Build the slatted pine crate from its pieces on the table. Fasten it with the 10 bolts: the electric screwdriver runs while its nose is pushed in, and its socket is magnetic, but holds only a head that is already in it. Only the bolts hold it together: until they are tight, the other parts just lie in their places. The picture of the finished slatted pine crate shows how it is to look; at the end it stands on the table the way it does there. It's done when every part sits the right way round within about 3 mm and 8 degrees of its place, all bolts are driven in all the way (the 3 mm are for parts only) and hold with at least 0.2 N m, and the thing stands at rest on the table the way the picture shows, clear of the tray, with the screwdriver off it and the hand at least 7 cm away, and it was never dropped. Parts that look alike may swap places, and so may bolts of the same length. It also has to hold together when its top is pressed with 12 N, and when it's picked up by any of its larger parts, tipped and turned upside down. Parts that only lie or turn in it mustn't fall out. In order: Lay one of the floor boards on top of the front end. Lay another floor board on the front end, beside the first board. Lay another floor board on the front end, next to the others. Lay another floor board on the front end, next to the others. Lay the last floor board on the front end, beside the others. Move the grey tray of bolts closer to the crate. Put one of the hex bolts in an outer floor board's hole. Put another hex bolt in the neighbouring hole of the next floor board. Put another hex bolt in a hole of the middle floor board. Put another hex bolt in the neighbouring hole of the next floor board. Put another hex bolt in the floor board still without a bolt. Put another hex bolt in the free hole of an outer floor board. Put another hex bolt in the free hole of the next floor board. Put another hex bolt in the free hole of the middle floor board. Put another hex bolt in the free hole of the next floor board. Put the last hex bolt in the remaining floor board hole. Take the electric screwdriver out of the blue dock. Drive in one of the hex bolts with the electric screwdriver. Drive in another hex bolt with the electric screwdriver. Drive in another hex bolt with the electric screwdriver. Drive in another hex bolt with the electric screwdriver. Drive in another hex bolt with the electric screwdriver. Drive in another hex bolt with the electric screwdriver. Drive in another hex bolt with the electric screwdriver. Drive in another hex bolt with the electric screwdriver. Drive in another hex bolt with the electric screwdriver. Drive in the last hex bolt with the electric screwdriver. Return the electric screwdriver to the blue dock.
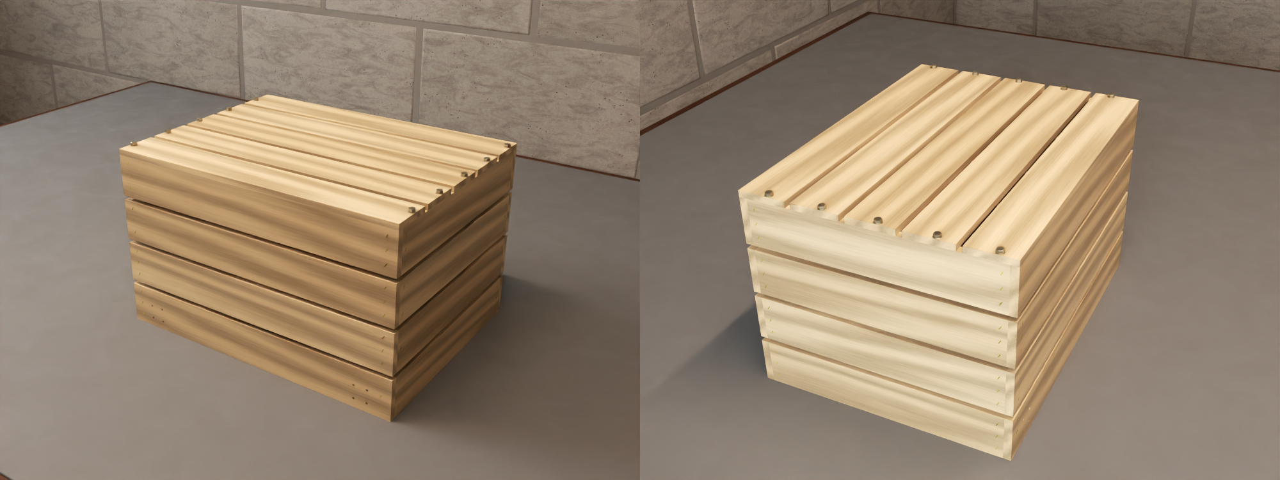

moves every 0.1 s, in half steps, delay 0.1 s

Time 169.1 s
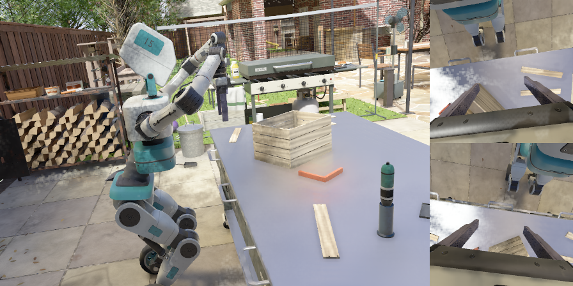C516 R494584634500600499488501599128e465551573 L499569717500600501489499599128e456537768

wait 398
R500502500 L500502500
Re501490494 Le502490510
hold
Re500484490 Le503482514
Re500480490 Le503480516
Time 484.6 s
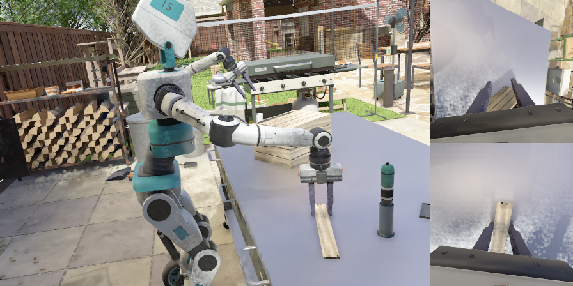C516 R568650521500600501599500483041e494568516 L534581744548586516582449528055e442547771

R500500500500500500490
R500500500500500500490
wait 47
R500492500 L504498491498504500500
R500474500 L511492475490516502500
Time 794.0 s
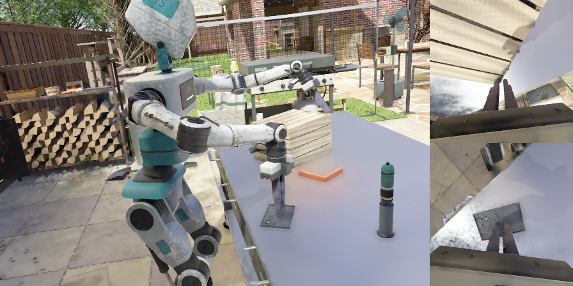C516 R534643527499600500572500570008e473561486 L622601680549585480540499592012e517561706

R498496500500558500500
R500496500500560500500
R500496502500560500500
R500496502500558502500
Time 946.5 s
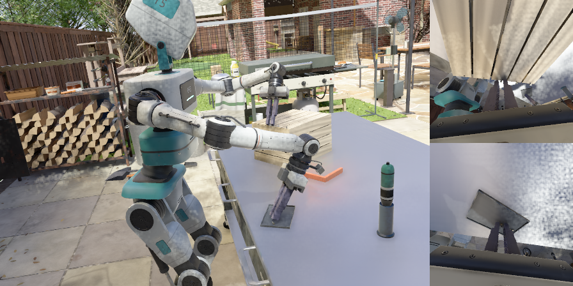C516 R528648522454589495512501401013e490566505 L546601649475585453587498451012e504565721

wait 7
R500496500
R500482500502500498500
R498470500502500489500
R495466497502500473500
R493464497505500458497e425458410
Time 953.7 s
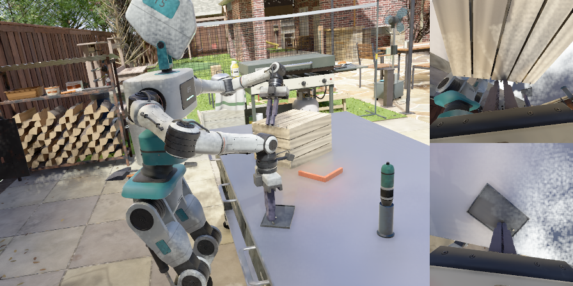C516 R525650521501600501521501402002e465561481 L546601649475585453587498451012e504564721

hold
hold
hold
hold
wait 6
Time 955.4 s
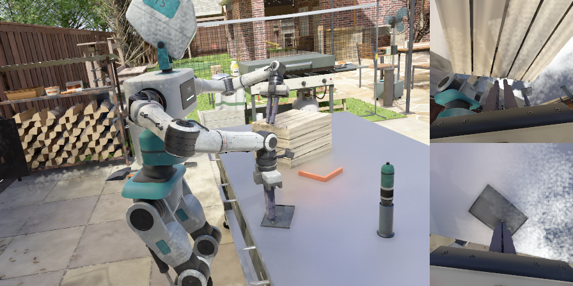C516 R525646522501600502521501402002e465561480 L546598648475585453587499451012e504564721

R527444557529478481500 L524466433
R534450570536474476500 L527470420500498502500
R538454578539472473500 L528474414
R538454580538472469500e482504492 L526474414500496500500
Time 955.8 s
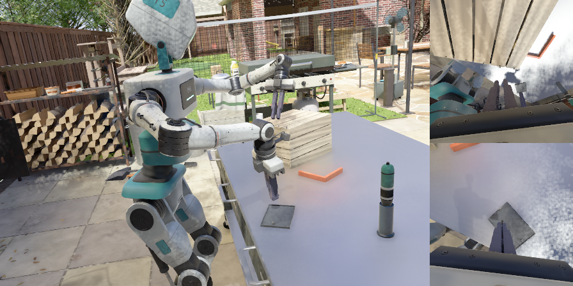C516 R531635535514596525539518410002e461559478 L551591633475585453588500452012e514562710

R536452578538472467500 L526474416
R536452578537472465500 L528474416500496498500
R536452578534476462500 L528476414
R536450578534478460500 L526480416
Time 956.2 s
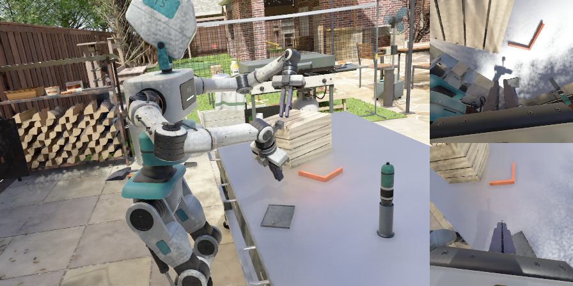C516 R541623554530577557565527429002e457563477 L558585612476585453589500454012e525558690

R533446577534478460500 L518492424500498500500
R535446576534480458500 L507514441
R535446576533484454500 L499528457500498498500
R535446576531486454500 L494528475
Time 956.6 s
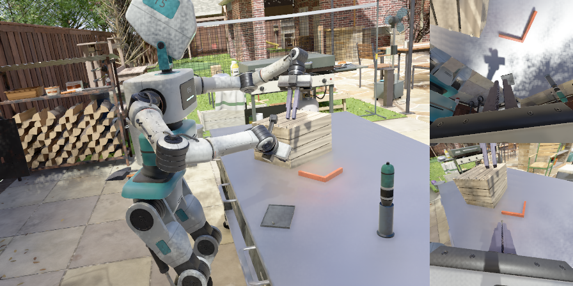C516 R547612569538552576581521445002e458569479 L560586599476585453589500455012e528556680

R535446574529488457500 L495520487
R535450576526492459500
R535460572519496467500
R529472565512496481500 L498500500
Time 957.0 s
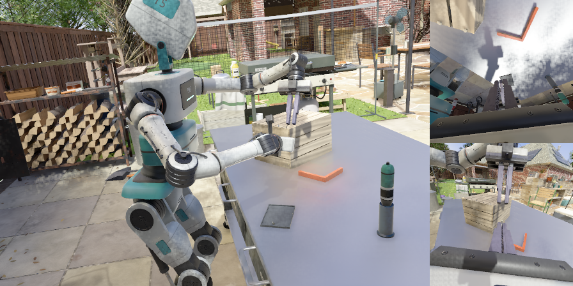C516 R556600588544519588589503455002e463587489 L559589596477585453589500455012e528558679

R524482552506498490500
R518490537 L500500500
R511494522
hold
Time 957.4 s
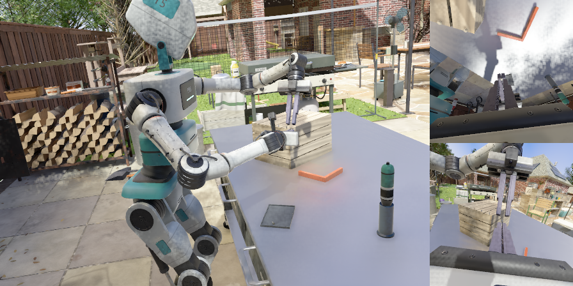C516 R560598596544515589590500456002e468589494 L559589596477585452590500455012e528558679

R500500502
hold
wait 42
L500502500
L499510496
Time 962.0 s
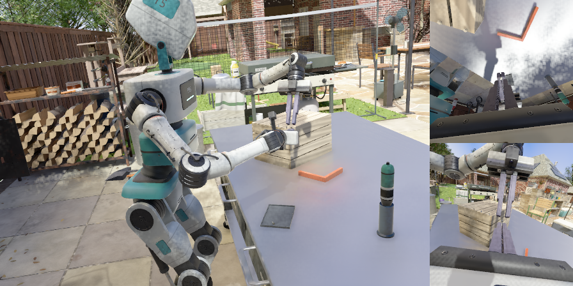C516 R560597597544515589590500456002e469589495 L559589596477585452589499455012e528558679

L499516494
L497516495
L497510495
hold
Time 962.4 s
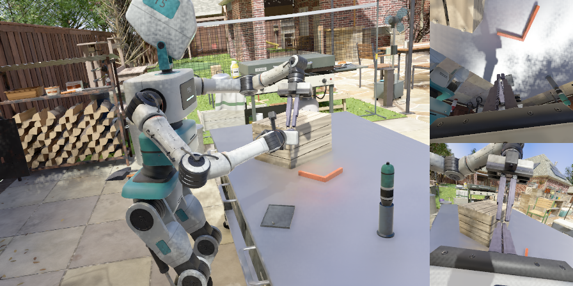C516 R560597597544515589590500456002e469589495 L559592595477585453589500455012e527560679

L500502500
L500502500500500500488
hold
hold
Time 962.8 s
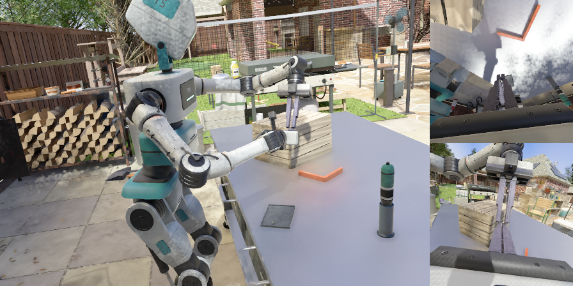C516 R560597597544515589590500456002e469589495 L559592595477585452589499455012e527560679

hold
hold
L500500500
hold
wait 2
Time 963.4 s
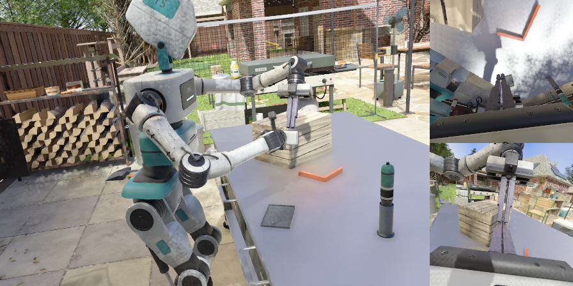C516 R560598597544515589590500456002e469589495 L559592595477585452589499455006e527560679

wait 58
R500500500500500498515
R500500500500500498513
hold
hold
hold
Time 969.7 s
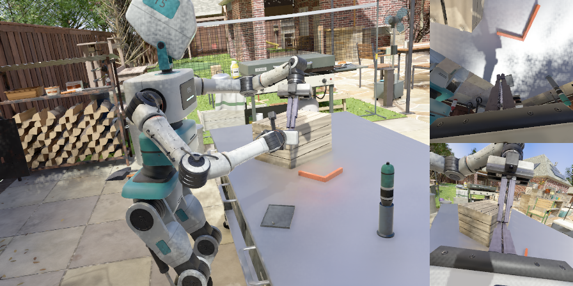C516 R560598597544515589590499456012e469589495 L559592595477585452589499455006e527560679

hold
R500500498 L500498500
R493502485500500502500 L500484502
R482506467501500504500 L498468509
R477514450500504520500 L489468535
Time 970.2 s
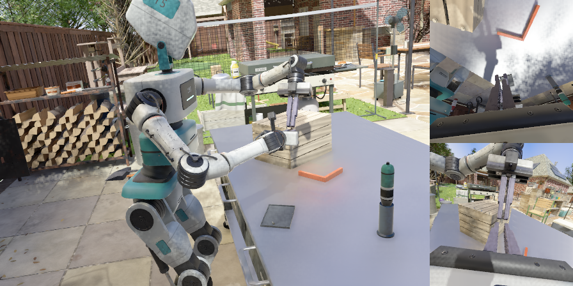C516 R559598595544515589590500456015e468589494 L559590596477585452589500455006e527559679

R474524438499510541500 L478478566
R475528442497514552500e482426449 L473490588498502502500
R476530448496516556495 L470496595498504502500
R478530448497518558500 L470498595
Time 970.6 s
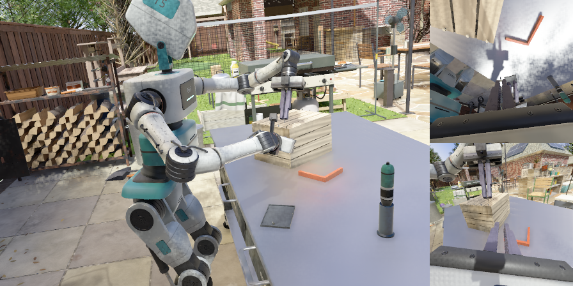C516 R553604581544533584579531447015e462575483 L553586613477585452589499455006e523560695

R478530448497520558500 L470498595500504502500
R477530450494524557504 L468500595500504502500
R477530450494526555514 L468500595
R478528448493528553500 L470500595500504502500
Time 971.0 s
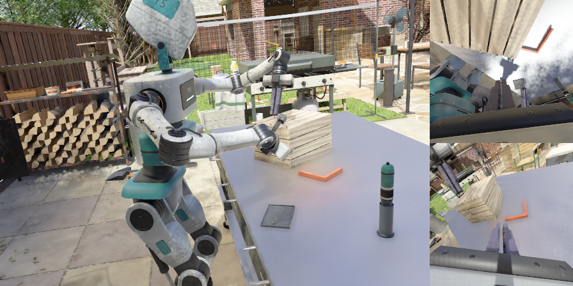C516 R548611569539553575549557434009e460563478 L546586634476584452589499453006e513561712

R478528448493532553500 L470500595
R478528448493534551500 L471506589
R476526448492536547497 L472514578500502500500
R476526448490538545500 L482530555
